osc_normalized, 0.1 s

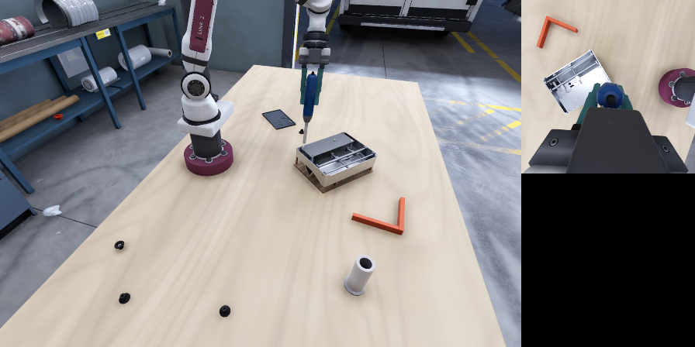R 321 71 248, 7 -35 -93, -98 -18 -1, 29. Camera 400 -648 591, -23 71 -66, 95 30 0

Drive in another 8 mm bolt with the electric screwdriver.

[0.002, -0.007, -0.007, 0.000, 0.000, 0.000, 1.00]
